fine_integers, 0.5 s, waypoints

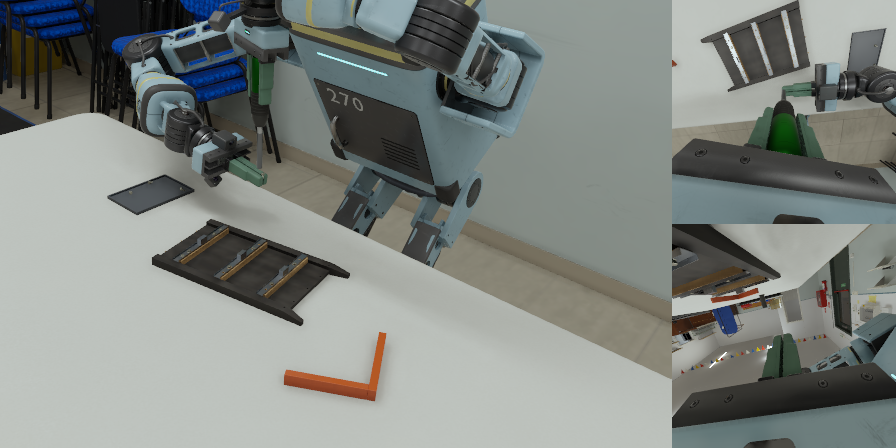R 404 -19 880, -1 99 -14, -100 -1 0, 2. L 415 -13 1048, 0 0 -100, -33 -94 0, 31. Base. Camera 1242 784 1461, -70 -51 -50, -63 77 8
40447,-1912,87993,-13211,13056,11498,179,41451,-1259,104779,-30937,5302,49,3090,0,0,0

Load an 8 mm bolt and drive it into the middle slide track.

40438,-1924,87991,-13211,13049,11497,48,40797,-1038,104216,-30939,5298,41,0,1,9,0
